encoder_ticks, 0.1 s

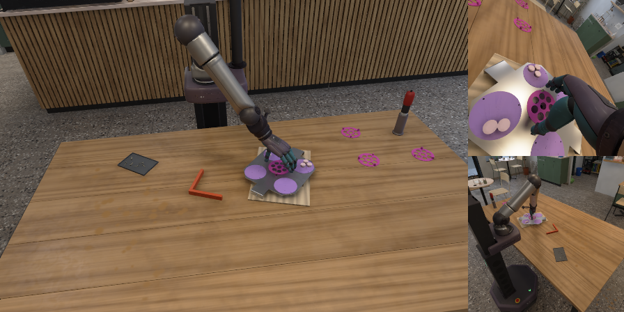R joints 8 55 36 106 33 1 -83, 493 254 53, -2 2 -100, 52 85 1, 95, tips 15 -8 124, 21 102 125, 4 102 125, -12 102 122, -28 101 104. Torso joints 681. Base. Camera 1452 13 877, -78 5 -62, 10 99 -4
2143,2672,2459,3251,2422,2060,1104,95,15,-8,124,21,102,125,4,102,125,-12,102,122,-28,101,104,681,0,0,2048

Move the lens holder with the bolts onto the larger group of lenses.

2145,2695,2462,3244,2414,2047,1099,95,15,-8,124,21,102,125,4,102,125,-12,103,122,-28,102,104,681,0,0,2048
